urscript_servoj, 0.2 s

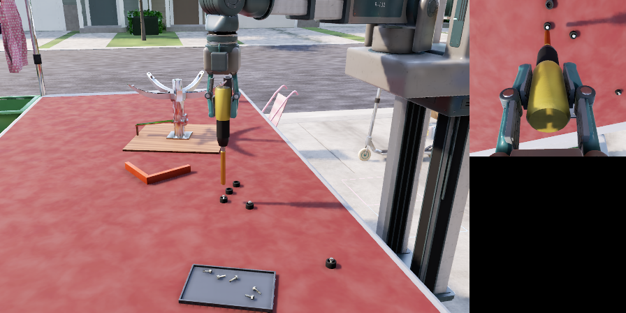R joints -27 92 97 97 0 -92 -44, 632 297 221, 0 1 -100, -95 33 0, 34. Torso joints 694. Base. Camera 783 1169 456, -19 -91 -36, -98 20 0
servoj([-0.4708, 1.6087, 0.097, 0.097, 0.0064, -1.6096, -0.7687])
rq_move(164)
set_torso([0.694])
set_base([0.000, 0.000, 0.0000])

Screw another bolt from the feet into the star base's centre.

servoj([-0.4686, 1.5948, 0.097, 0.097, 0.0060, -1.5951, -0.7711])
rq_move(201)
